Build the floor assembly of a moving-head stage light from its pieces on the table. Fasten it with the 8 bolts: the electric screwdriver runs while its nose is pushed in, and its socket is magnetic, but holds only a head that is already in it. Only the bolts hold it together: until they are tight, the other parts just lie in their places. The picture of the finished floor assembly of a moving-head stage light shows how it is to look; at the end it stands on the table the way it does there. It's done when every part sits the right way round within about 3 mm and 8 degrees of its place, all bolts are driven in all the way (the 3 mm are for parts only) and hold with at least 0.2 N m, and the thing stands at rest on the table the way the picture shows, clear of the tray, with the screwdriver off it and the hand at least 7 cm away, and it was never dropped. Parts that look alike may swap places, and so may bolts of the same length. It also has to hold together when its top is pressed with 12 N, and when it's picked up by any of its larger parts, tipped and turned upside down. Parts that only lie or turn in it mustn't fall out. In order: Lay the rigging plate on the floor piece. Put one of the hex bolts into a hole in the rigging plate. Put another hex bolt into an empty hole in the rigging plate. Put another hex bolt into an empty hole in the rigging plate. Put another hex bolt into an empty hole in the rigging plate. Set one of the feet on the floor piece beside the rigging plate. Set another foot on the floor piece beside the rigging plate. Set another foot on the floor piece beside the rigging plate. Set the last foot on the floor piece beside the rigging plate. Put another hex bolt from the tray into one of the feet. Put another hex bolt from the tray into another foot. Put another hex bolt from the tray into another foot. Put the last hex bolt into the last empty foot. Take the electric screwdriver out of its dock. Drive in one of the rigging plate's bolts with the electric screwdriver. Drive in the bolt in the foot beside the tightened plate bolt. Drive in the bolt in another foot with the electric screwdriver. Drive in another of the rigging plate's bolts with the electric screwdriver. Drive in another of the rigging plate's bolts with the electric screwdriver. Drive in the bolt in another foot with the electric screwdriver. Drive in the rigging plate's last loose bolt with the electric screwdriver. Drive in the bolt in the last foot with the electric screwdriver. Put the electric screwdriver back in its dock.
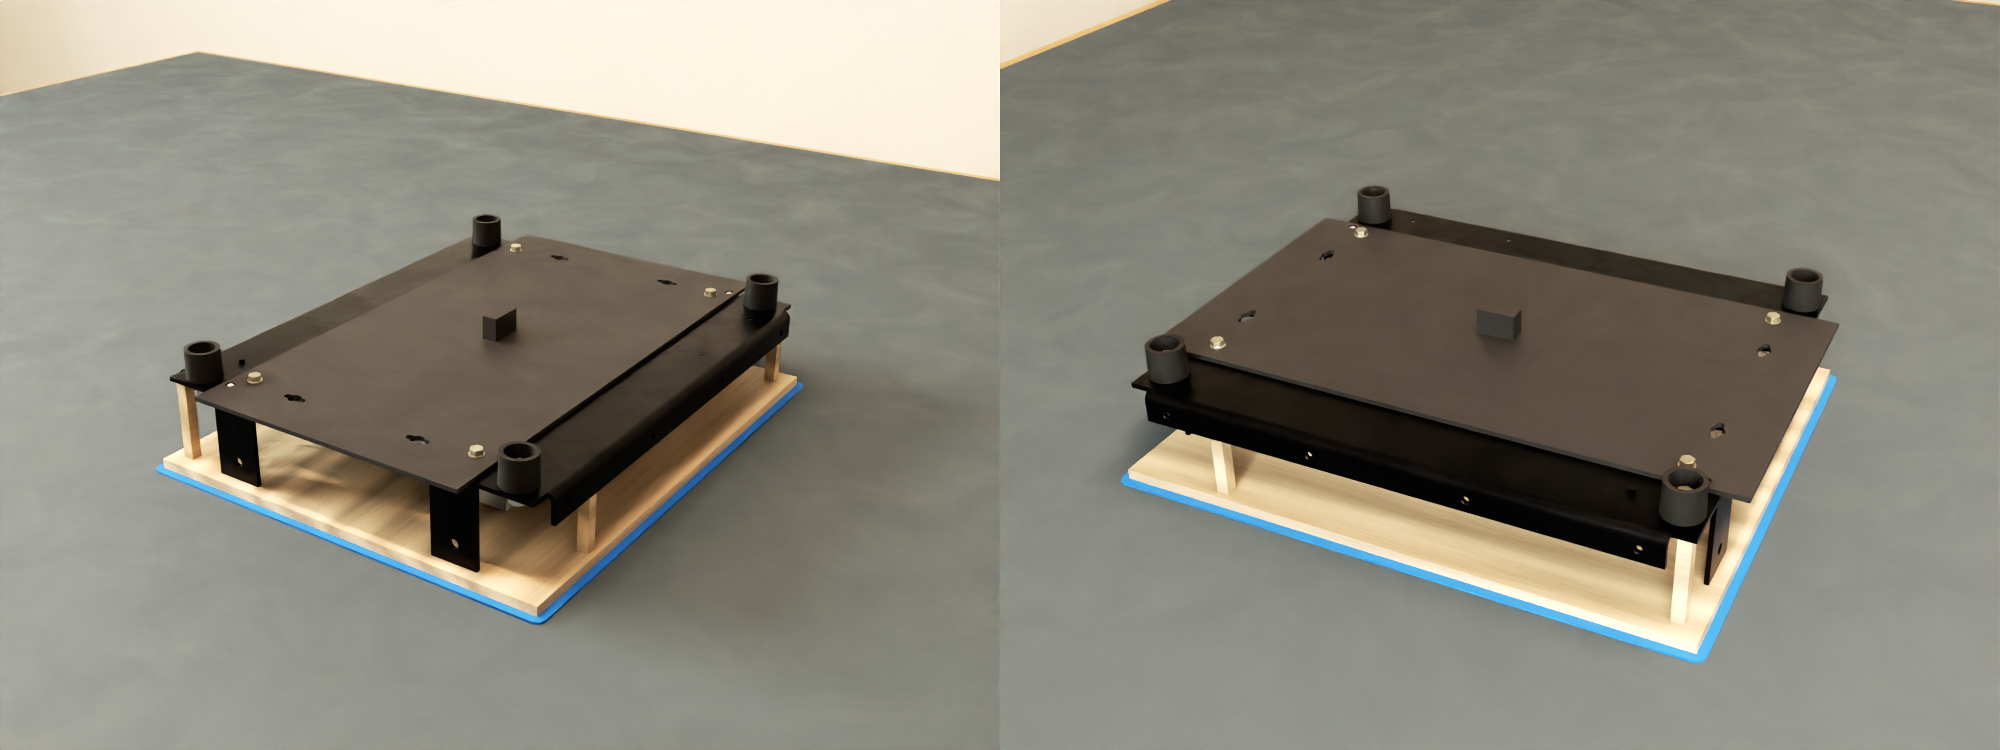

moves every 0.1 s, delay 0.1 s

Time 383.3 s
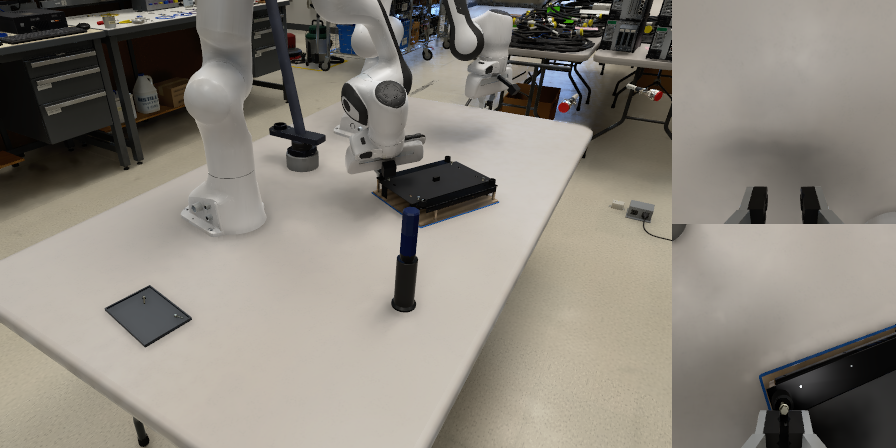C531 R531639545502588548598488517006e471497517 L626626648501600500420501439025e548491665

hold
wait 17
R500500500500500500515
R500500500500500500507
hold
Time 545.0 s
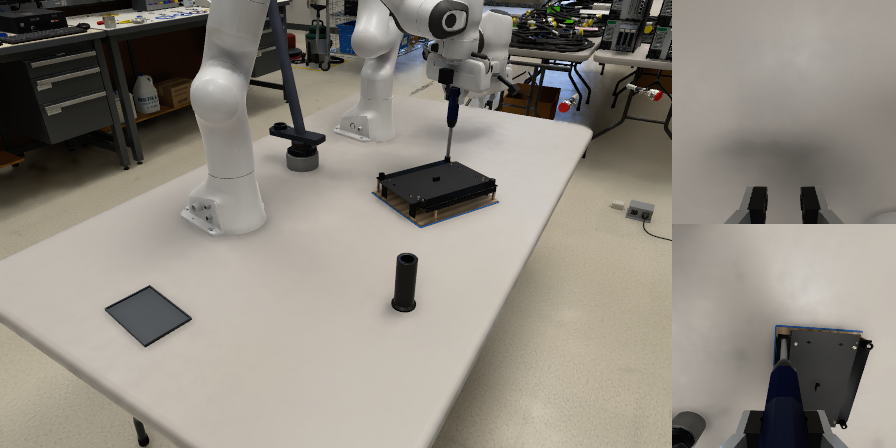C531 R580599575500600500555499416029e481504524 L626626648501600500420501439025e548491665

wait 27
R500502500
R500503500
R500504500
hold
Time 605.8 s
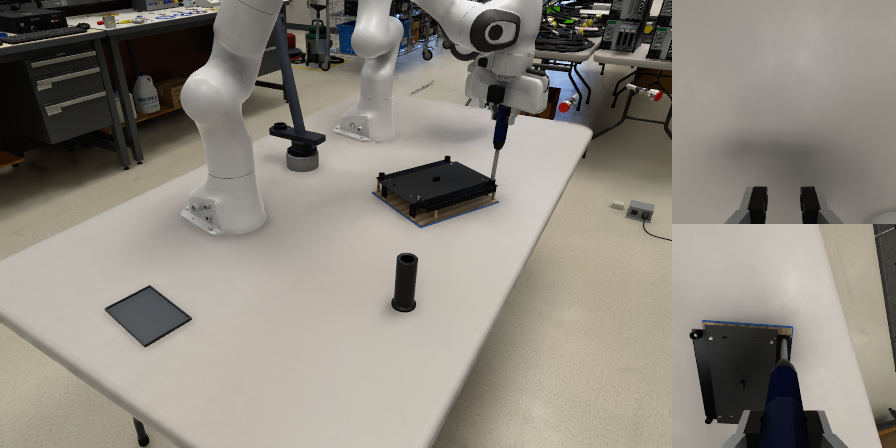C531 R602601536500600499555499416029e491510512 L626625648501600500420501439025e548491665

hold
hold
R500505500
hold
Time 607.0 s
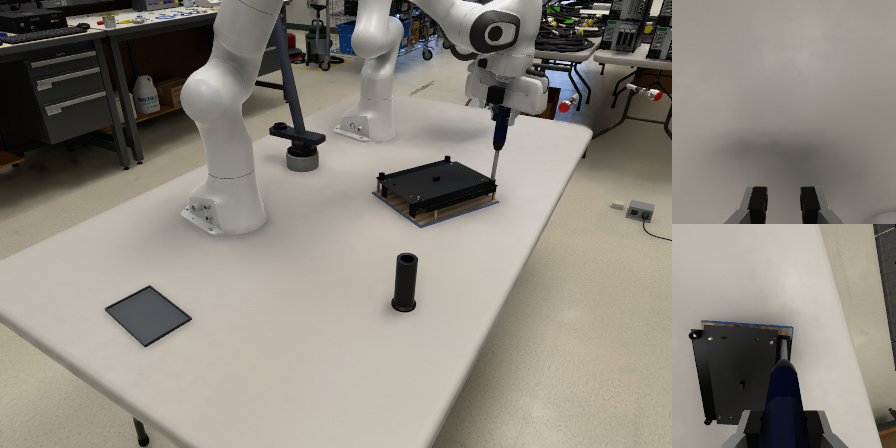C531 R602601536500600499555499416029e491510512 L626625648501600500420501439025e548491665

hold
hold
hold
R499505500
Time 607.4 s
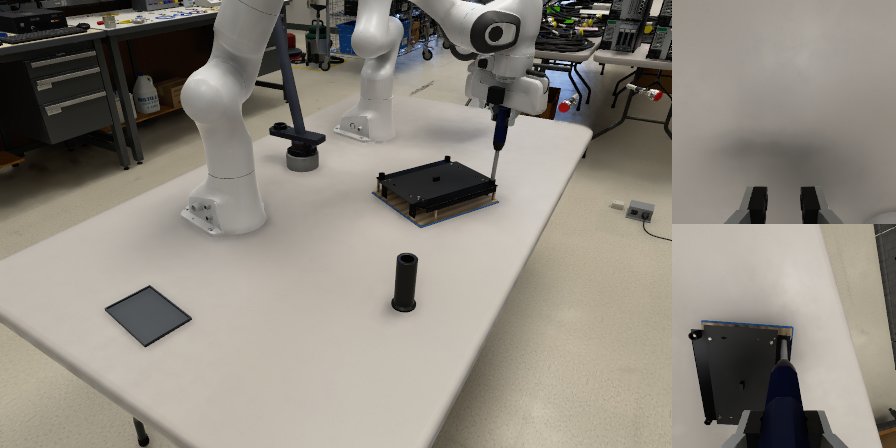C531 R602601536500600499555499416029e491510512 L626625648501600500420501439025e548491665

hold
R500505500
hold
hold
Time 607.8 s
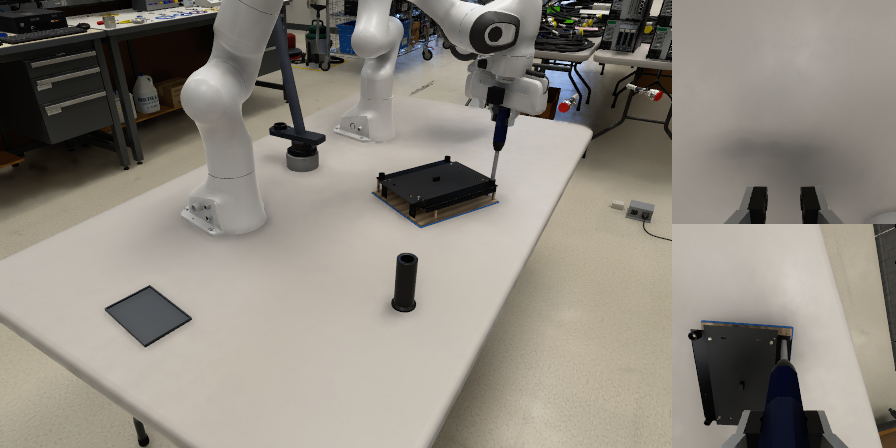C531 R602601536500600499555499416029e491510512 L626625648501600500420501439025e548491665

R499505500
hold
hold
hold
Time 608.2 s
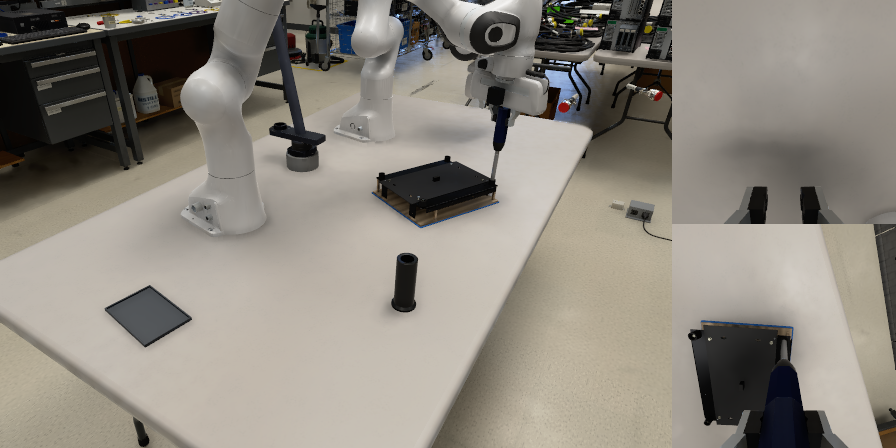C531 R602602536500600499555499416029e491510512 L626625648501600500420501439025e548491665

hold
hold
R500505500
hold
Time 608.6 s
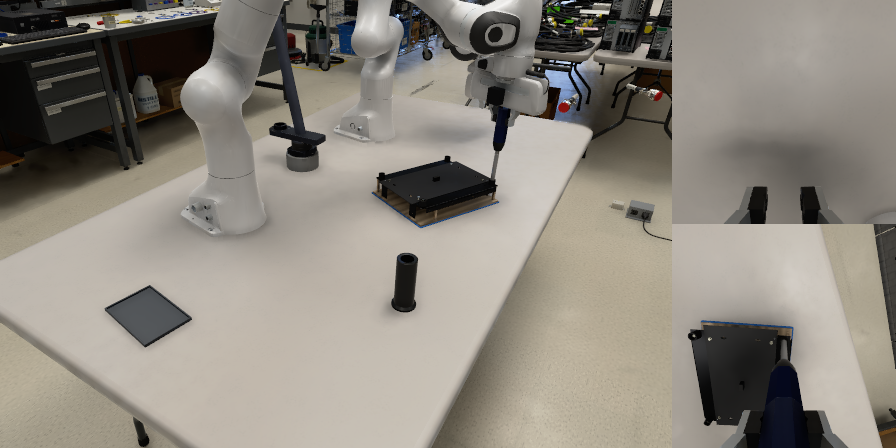C531 R602602536500600499555499416029e491510512 L626625648501600500420501439025e548491665

hold
hold
R499505500
hold
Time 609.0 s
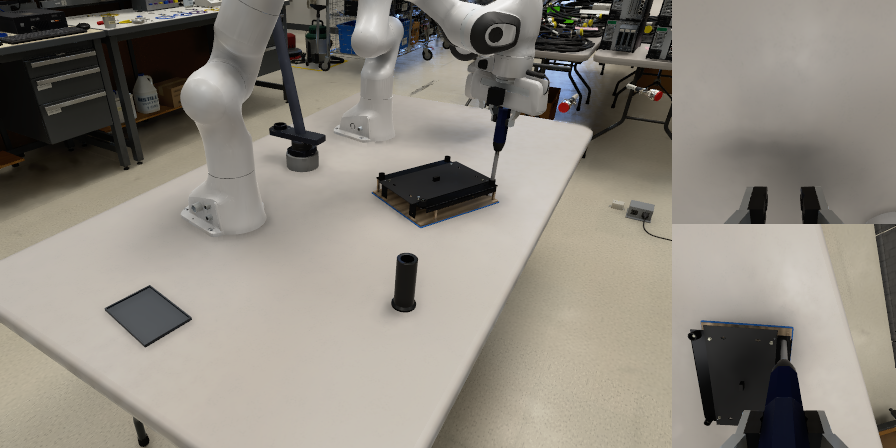C531 R602602536500600499555499417029e491510512 L626625648501600500420501439025e548491665

hold
hold
R500505500
hold
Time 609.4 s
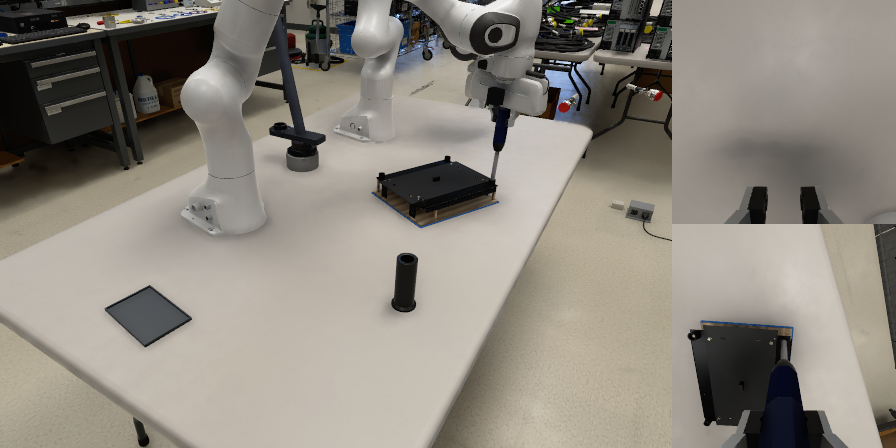C531 R602602536500600499555499416029e491510512 L626625648501600500420501439025e548491665

hold
hold
hold
hold
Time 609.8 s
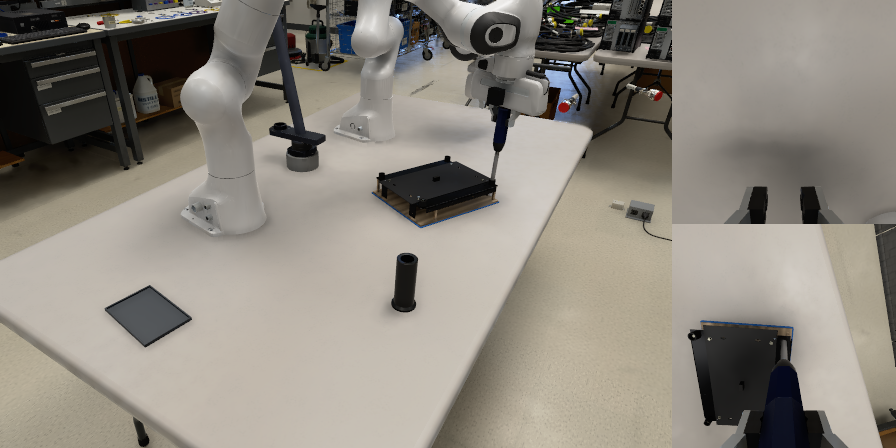C531 R602602536500600499555500416029e492510512 L626625648501600500420501439025e548491665

hold
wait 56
R499504500
R499499500
R498494500
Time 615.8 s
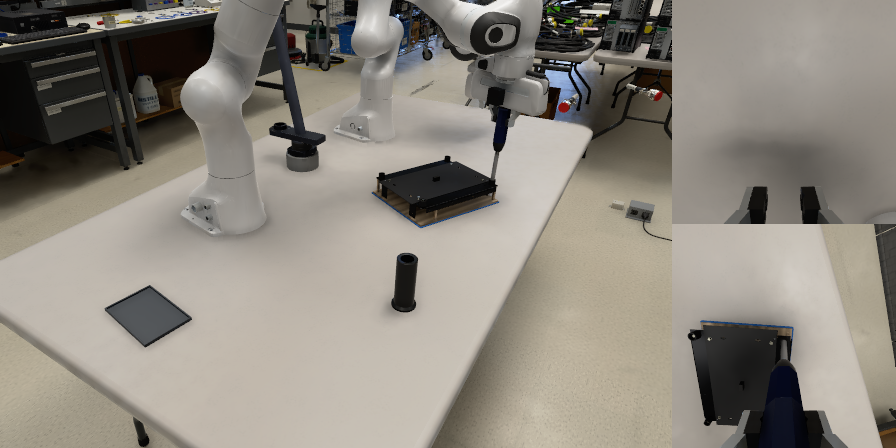C531 R602602536500600499555499416029e491510512 L626625648501600500420501439025e548491665

R497489499
R494485497
R484483494
R473490489
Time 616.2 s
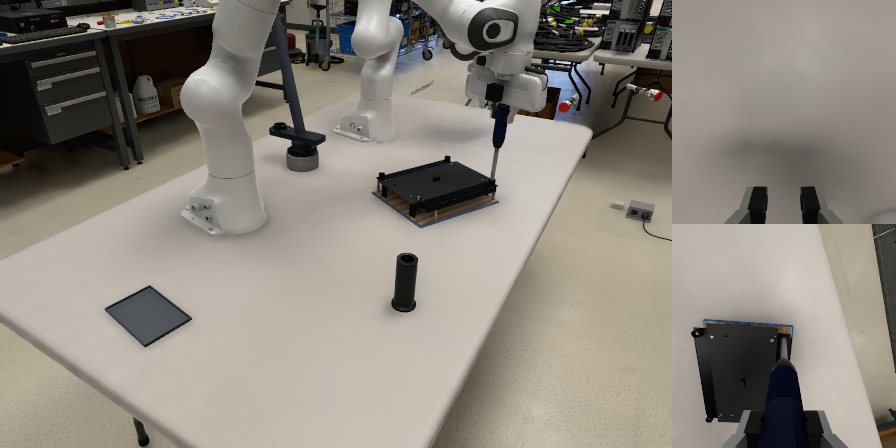C531 R600597536501600500555500416029e487507512 L626626648501600500420501439025e548491665

R465496485
R459498482
R455498481
R453498481
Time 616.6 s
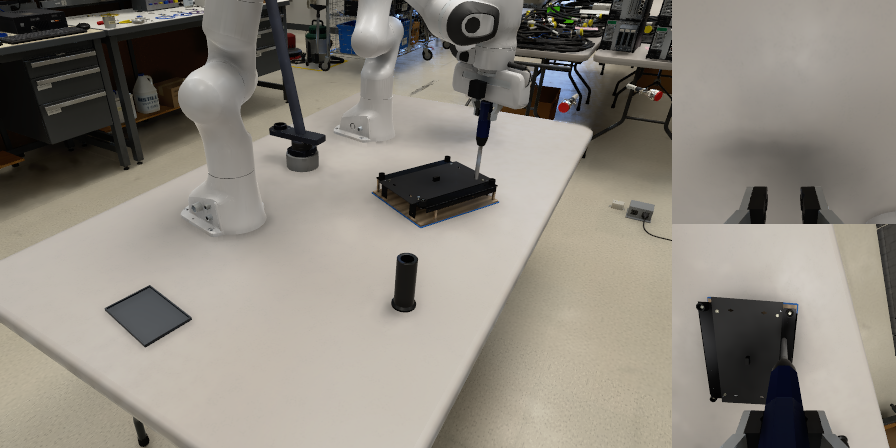C531 R584596529500600500555500416029e473498512 L626626648501600500421501439025e548491665

R453499480
R453500480
R454499480
R458499482
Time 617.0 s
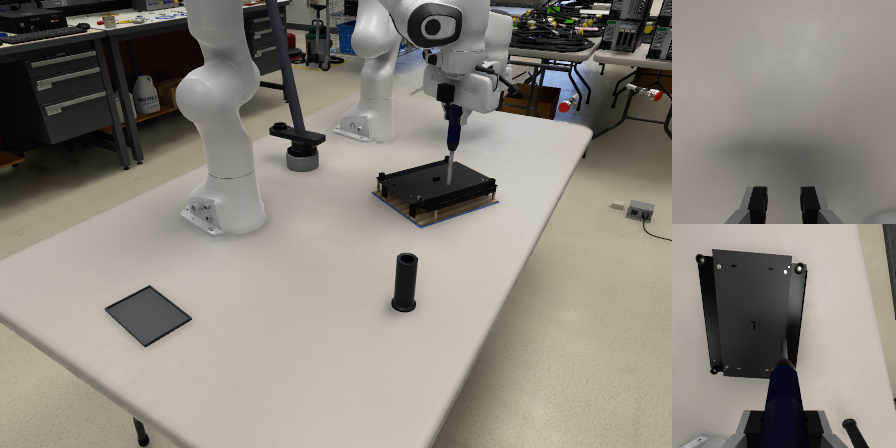C531 R565596521501600500555500416029e455492515 L626626648501600500420501439025e548491665

R467501485
R476505489
R486506494
R493505496
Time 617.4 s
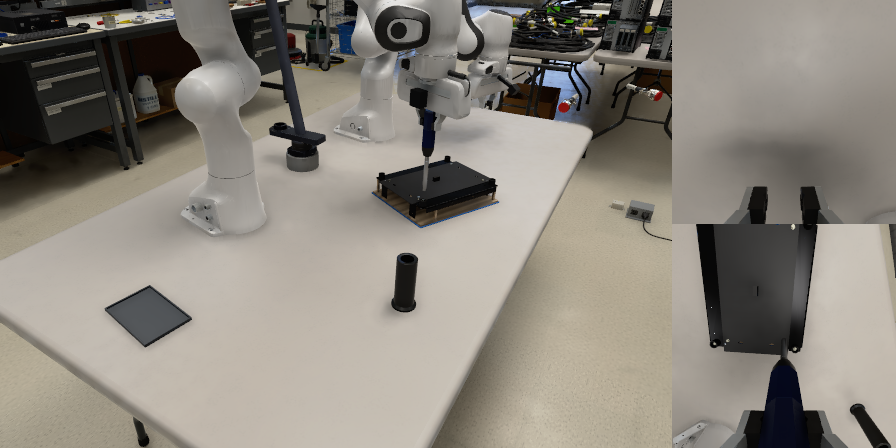C531 R552598516500600500555500416029e446490517 L626626648501600500420501439025e548491665

R497504498
R499503499
R500502500
hold
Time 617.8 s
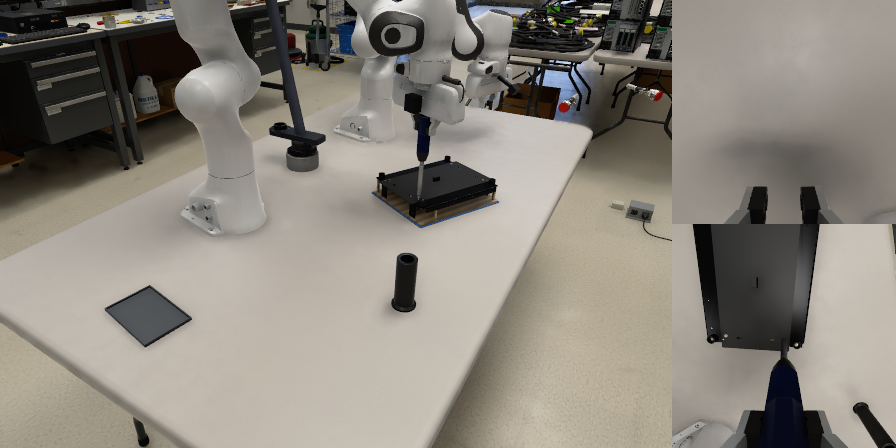C531 R550599515500600500555500416029e446491517 L626626648501600500420501439025e548491665

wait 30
R500500500
R500502499
R500503499
hold
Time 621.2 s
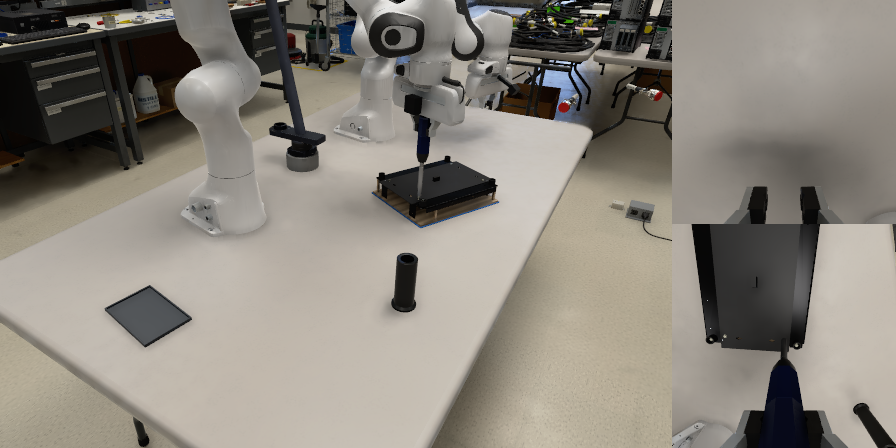C531 R550600515500600500555500416029e447491517 L626626648501600500420501439025e548491665

hold
hold
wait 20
R499503500
R499504500
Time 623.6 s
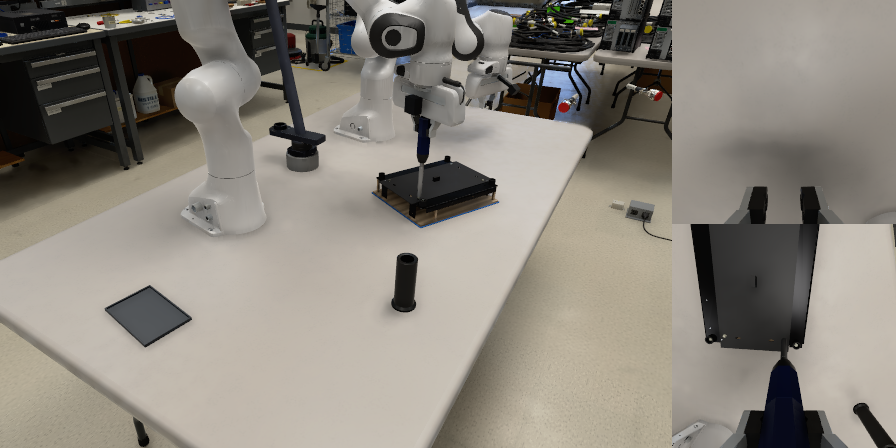C531 R550600515500600500555500416029e447491517 L626626648501600500420501439025e548491665

hold
R500504499
hold
hold
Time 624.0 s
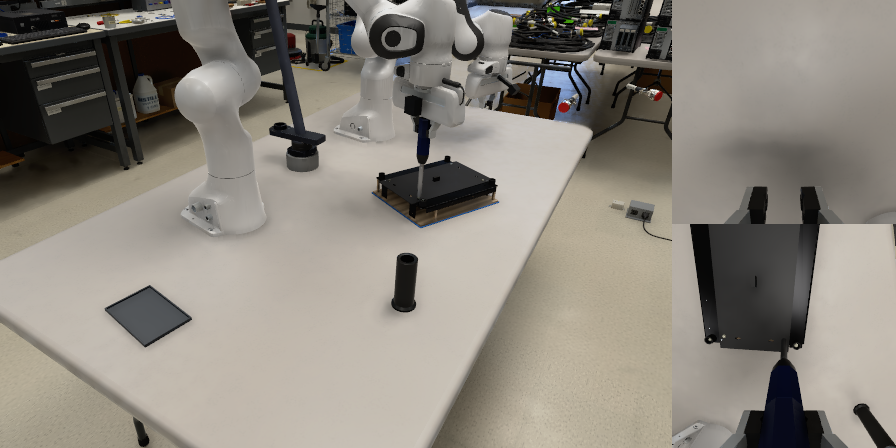C531 R551600515500600500555500416029e447491517 L626626648501600500420501439025e548491665

R499504500
hold
hold
R499504502
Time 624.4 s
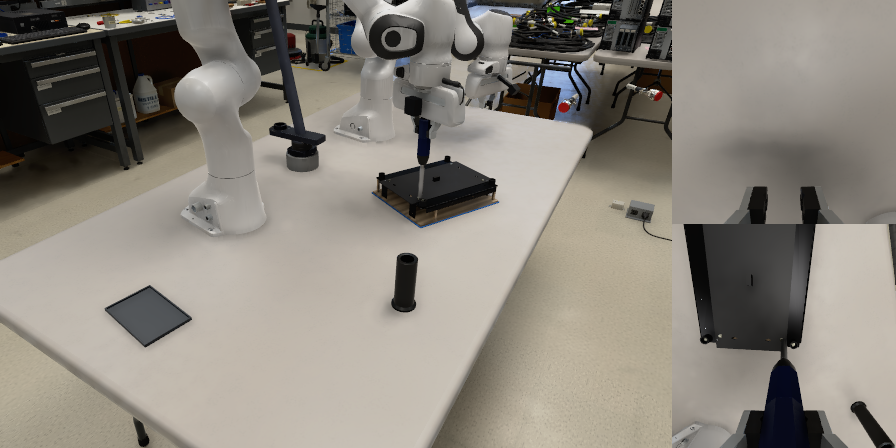C531 R550601514500600498555499416029e447491517 L626626648501600500420501439025e548491665

R499505502
hold
hold
hold
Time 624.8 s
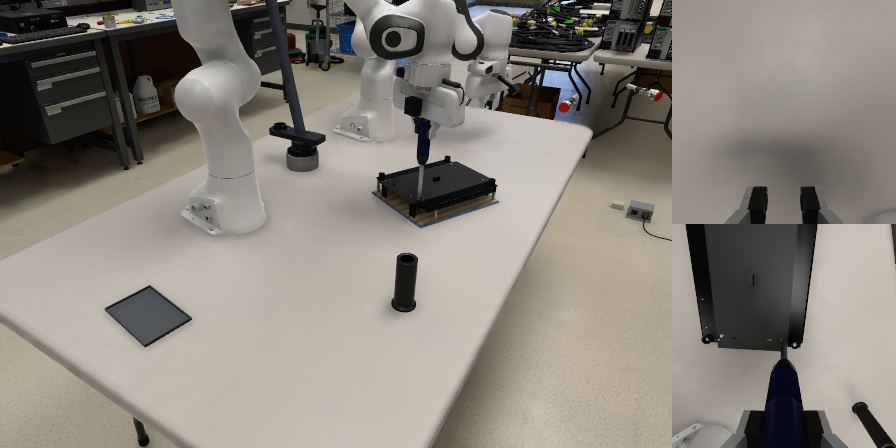C531 R550601515500600498555499416029e447491517 L626626648501600500420501439025e548491665

hold
hold
hold
hold
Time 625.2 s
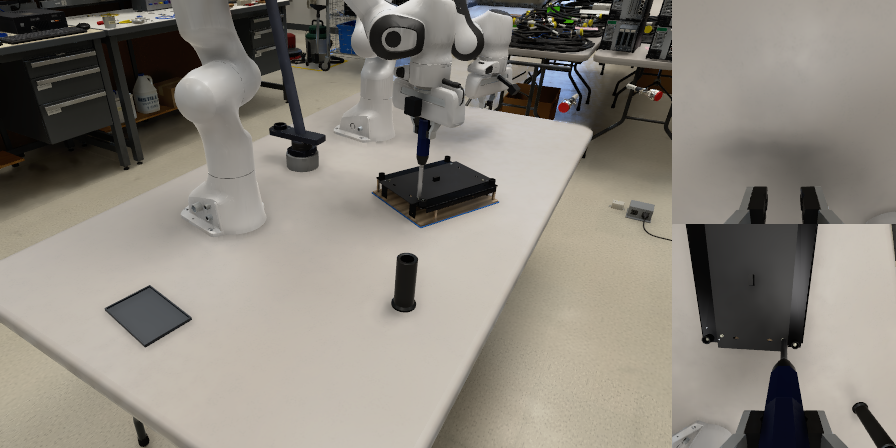C531 R550601515499600499555499416029e447491517 L626626648501600500420501439025e548491665

hold
hold
hold
R500504500
